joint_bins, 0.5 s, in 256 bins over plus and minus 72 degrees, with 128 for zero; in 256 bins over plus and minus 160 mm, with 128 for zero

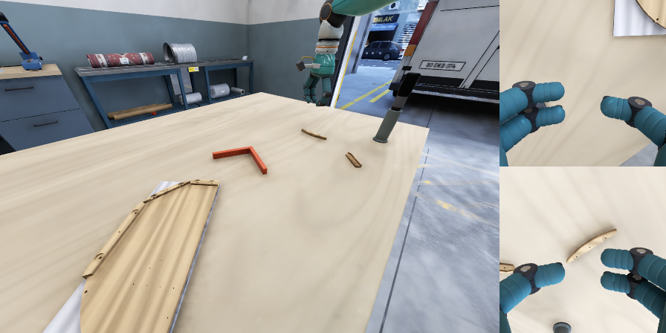R joints 61 86 -70 58 104 -74 20, 427 -640 125, 0 0 -100, 81 -58 0, 30, tips 0 -24 129, 12 23 131, -12 23 131. L joints 94 65 -91 121 90 -72 110, 380 173 152, 1 0 -100, -82 -57 -1, 30, tips 0 24 129, 12 -23 131, -12 -23 131. Torso joints 481. Base. Head -45 36. Camera 170 -63 292, 57 -57 -59, -71 -70 0

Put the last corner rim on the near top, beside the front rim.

128 128 128 127 128 128 127 60 128 128 128 128 128 128 128 128 128 128 128 128 128 128 128 128 61 128 128 128 128 128 128 128 128 128 128 128 117 128 128 128
